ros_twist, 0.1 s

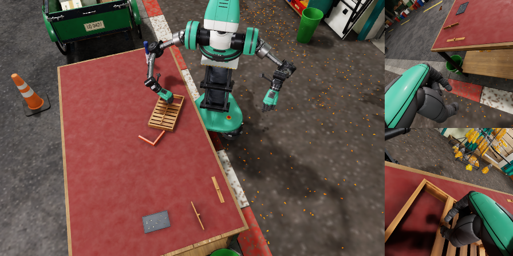R 433 -303 45, 2 8 -100, 10 99 8, 3, tips 16 34 124, 16 60 125, 6 45 67, -10 41 60, -21 40 55. L 541 350 262, 0 -1 -100, -96 26 0, 14, tips 15 -26 124, 15 -67 126, 6 -43 75, -10 -40 66, -21 -39 59. Base. Camera 1647 158 1579, -55 -13 -83, -21 98 -2

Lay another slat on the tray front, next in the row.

right_twist: {linear: {x: 0.000, y: 0.000, z: 0.000}, angular: {x: 0.00, y: 0.00, z: 0.00}}
right_gripper: {position: 0.013}
right_thumb: {thumb_x: -0.009, thumb_y: -0.016, thumb_z: 0.002}
right_index: {index_x: 0.000, index_y: 0.000, index_z: 0.000}
right_middle: {middle_x: 0.000, middle_y: 0.000, middle_z: 0.000}
right_ring: {ring_x: 0.000, ring_y: 0.004, ring_z: 0.014}
right_little: {little_x: 0.000, little_y: -0.003, little_z: 0.018}
left_twist: {linear: {x: 0.000, y: 0.000, z: 0.000}, angular: {x: 0.00, y: 0.00, z: 0.00}}
left_gripper: {position: 0.014}
left_thumb: {thumb_x: 0.000, thumb_y: 0.000, thumb_z: 0.000}
left_index: {index_x: 0.000, index_y: 0.000, index_z: 0.000}
left_middle: {middle_x: 0.000, middle_y: 0.000, middle_z: 0.000}
left_ring: {ring_x: 0.000, ring_y: 0.000, ring_z: 0.000}
left_little: {little_x: 0.000, little_y: 0.000, little_z: 0.000}
cmd_vel: {linear: {x: 0.000, y: 0.000}, angular: {z: 0.00}}
